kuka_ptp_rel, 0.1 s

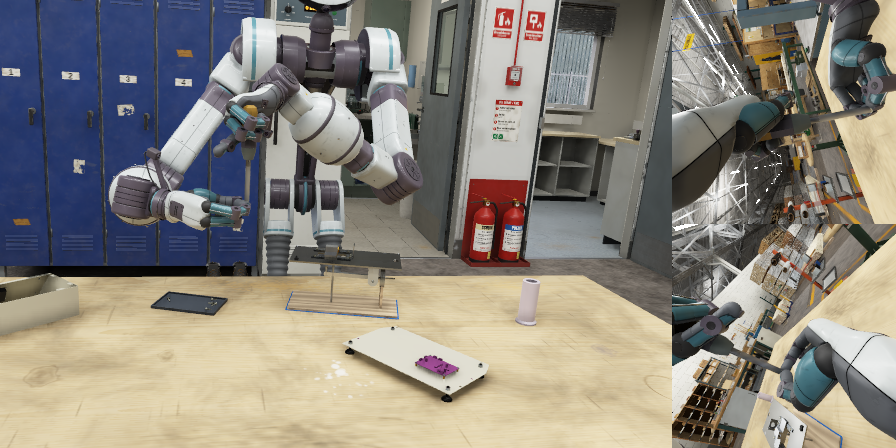R joints 38 33 -7 82 112 -63 21, 740 -240 255, -16 99 -2, 98 16 -14, 0, tips 24 49 133, 28 65 136, 9 55 85. L joints 66 -2 -52 97 -10 -69 -25, 801 -218 402, 86 32 -41, -40 91 -12, 0, tips 83 -119 97, 31 -46 96, 7 -44 78. Torso joints 518. Base. Camera 1966 -312 532, -95 20 -24, 19 98 6

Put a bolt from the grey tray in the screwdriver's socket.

R: PTP_REL {A1 0.03, A2 0.03, A3 0.00, A4 0.04, A5 -0.01, A6 0.01, A7 0.08}
